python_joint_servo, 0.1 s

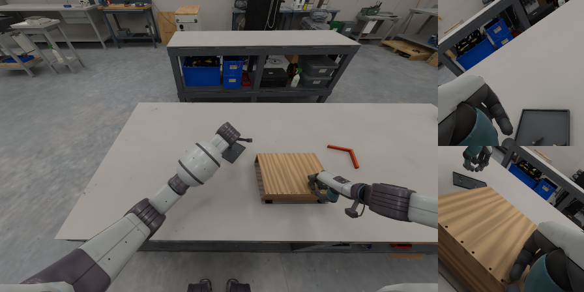R joints 51 97 -76 131 16 -26 68, 434 -422 85, 4 1 -100, 97 24 4, 0, tips 24 44 133, 27 72 135, 8 54 93. L joints 49 9 -43 95 0 -81 44, 733 -60 48, 4 0 -100, -100 1 -4, 0, tips 24 -44 133, 27 -73 136, 8 -55 93. Torso joints 503. Base. Head 0 50. Camera 177 0 707, 64 0 -77, 0 -100 0
right.servo_j([0.897, 1.690, -1.320, 2.284, 0.274, -0.449, 1.178])
right.gripper.move(0.000)
right.move_thumb(0.024, 0.044, 0.133)
right.move_index(0.027, 0.072, 0.135)
right.move_middle(0.008, 0.054, 0.093)
left.servo_j([0.857, 0.160, -0.758, 1.658, -0.002, -1.415, 0.768])
left.gripper.move(0.000)
left.move_thumb(0.024, -0.044, 0.133)
left.move_index(0.027, -0.073, 0.136)
left.move_middle(0.008, -0.055, 0.093)
torso.move(0.503)
base.move(0.000, 0.000, 0.000)
head.move(-0.001, 0.874)

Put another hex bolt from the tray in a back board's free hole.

right.servo_j([0.897, 1.689, -1.321, 2.283, 0.271, -0.449, 1.180])
right.move_thumb(0.024, 0.046, 0.132)
right.move_index(0.027, 0.070, 0.134)
right.move_middle(0.008, 0.054, 0.092)
left.gripper.move(0.001)
left.move_index(0.027, -0.072, 0.136)
